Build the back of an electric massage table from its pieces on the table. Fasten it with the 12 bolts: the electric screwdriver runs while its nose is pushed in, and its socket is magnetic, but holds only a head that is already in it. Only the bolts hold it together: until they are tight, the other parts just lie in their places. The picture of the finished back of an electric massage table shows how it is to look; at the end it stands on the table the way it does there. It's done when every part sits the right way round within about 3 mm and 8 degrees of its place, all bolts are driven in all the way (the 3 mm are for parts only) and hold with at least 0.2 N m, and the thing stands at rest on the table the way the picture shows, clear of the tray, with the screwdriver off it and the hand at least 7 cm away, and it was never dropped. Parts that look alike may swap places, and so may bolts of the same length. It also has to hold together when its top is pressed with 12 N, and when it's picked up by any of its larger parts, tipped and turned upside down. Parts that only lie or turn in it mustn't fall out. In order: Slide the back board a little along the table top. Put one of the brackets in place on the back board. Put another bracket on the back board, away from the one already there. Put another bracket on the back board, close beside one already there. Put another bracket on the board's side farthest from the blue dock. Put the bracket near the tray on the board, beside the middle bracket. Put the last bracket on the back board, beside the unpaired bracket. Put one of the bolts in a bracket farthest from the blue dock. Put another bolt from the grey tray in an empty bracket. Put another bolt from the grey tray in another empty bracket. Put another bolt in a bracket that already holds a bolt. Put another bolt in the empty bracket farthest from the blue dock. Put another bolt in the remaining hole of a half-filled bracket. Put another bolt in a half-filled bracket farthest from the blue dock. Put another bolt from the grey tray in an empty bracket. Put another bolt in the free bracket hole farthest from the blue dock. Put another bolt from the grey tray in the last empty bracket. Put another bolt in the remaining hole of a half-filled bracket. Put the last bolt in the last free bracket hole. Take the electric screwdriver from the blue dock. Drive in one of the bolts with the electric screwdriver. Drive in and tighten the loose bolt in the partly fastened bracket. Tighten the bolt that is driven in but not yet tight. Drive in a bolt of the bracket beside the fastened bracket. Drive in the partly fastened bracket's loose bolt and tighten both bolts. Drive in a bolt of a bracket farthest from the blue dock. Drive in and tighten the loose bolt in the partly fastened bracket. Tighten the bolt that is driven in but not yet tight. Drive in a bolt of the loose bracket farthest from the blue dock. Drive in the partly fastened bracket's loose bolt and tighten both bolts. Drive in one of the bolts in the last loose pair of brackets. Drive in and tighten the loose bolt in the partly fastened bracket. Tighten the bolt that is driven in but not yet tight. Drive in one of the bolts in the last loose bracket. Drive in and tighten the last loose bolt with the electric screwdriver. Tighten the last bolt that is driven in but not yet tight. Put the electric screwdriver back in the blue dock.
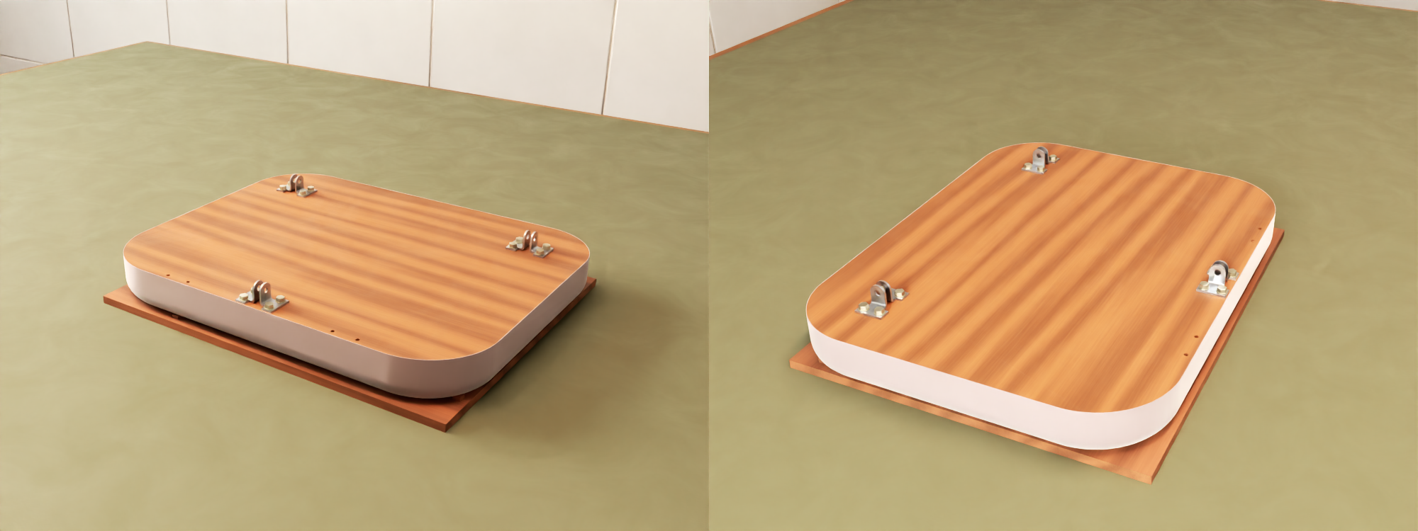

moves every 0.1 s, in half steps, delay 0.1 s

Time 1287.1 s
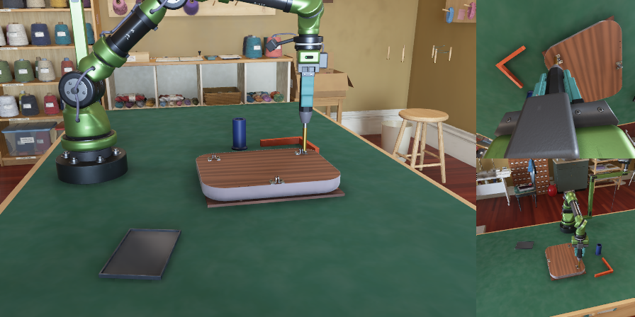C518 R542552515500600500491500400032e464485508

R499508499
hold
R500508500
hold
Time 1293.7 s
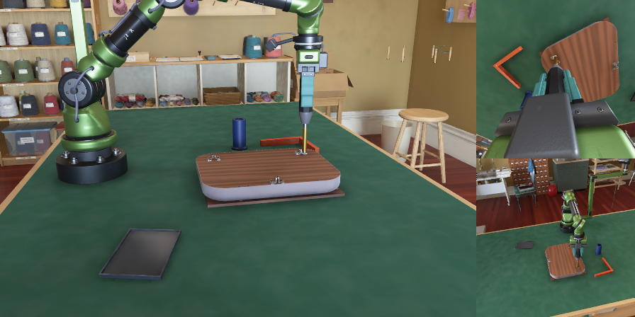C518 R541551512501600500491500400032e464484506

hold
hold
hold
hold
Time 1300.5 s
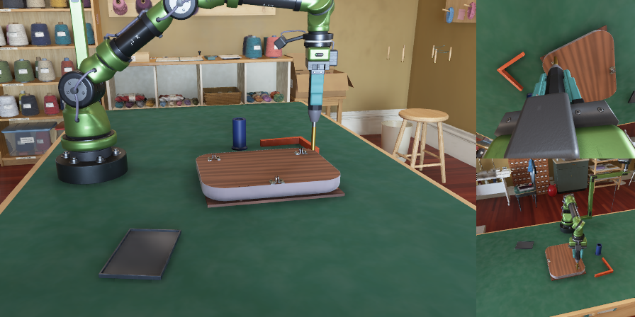C518 R546550511500600500491500400032e468490507

R485498502
R485500502
R486498504
R489498503
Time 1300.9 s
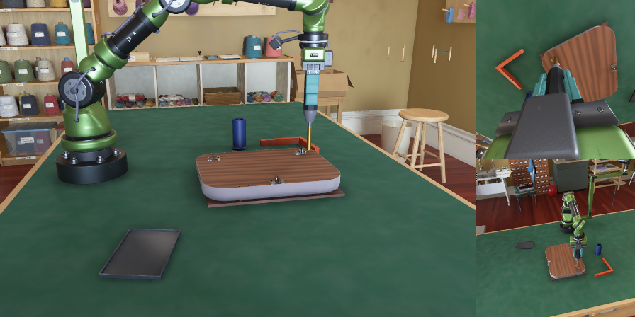C518 R543550512500600500491500400032e465486506

R494498500
R497498500
hold
R500500500
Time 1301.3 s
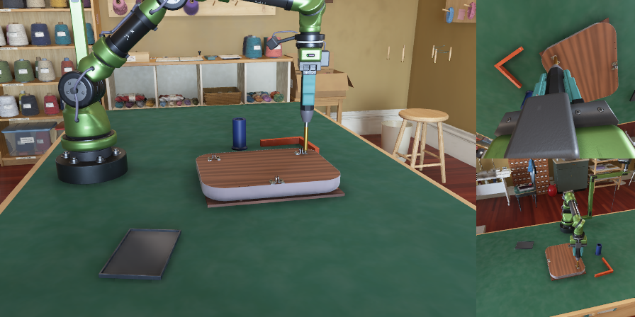C518 R542550512500600500491500400032e464485506

hold
R499502499
hold
R500502500
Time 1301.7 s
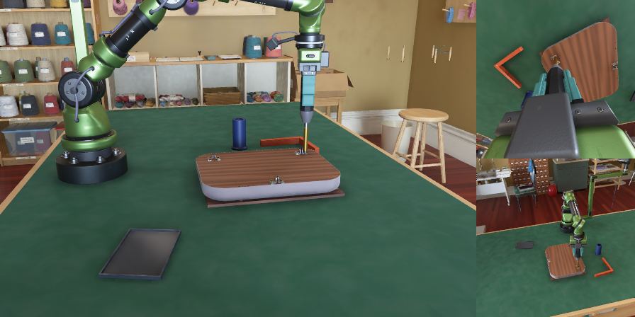C518 R542550512500600500491500400032e464485506

hold
R500502500
R500502500
hold
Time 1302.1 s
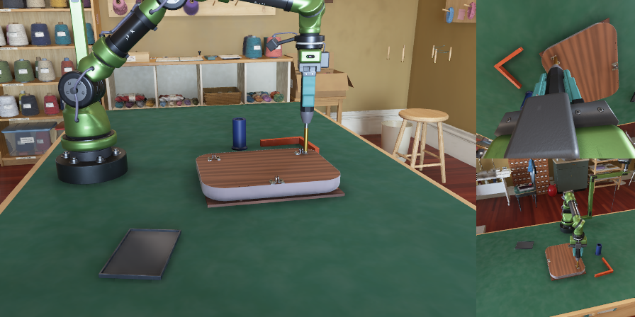C518 R542551512501600500491500400032e464485506

hold
R499502499
hold
hold
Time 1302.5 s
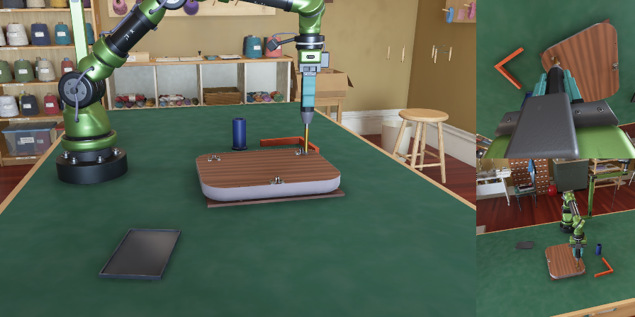C518 R542551512501600500491500400032e464485506

hold
hold
hold
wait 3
R499504499
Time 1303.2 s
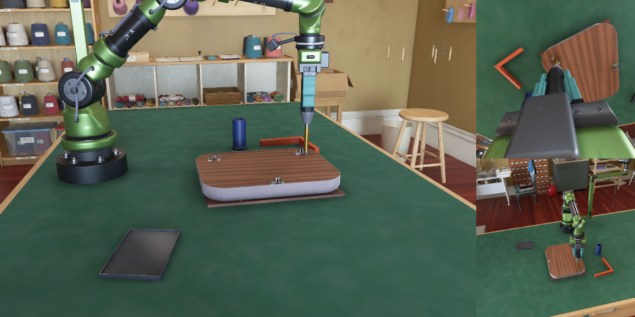C518 R542551512501600500491500400032e464485506

hold
hold
R499506499
R497508500
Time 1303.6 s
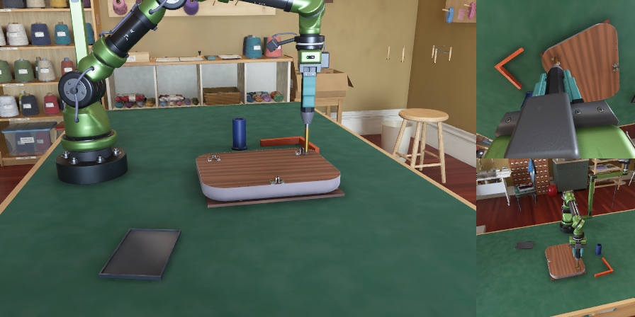C518 R542551512502600501491501400032e464485506

R497510500
hold
R499506499
R497502497
